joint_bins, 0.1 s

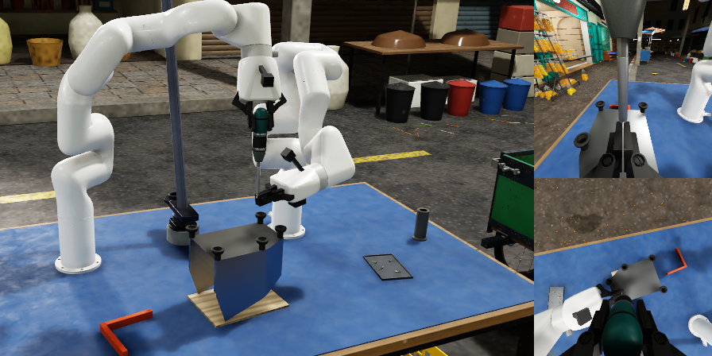R joints 35 5 27 75 -23 93 -109, 391 61 477, 37 -7 -92, -20 -98 -1, 34. L joints 14 -21 -8 157 93 70 -136, 387 86 275, 17 -97 -16, -99 -17 0, 2. Camera 1766 -600 882, -84 42 -34, 43 90 5

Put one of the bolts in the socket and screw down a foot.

131 133 128 121 124 136 140 1 129 121 132 133 139 120 127 0
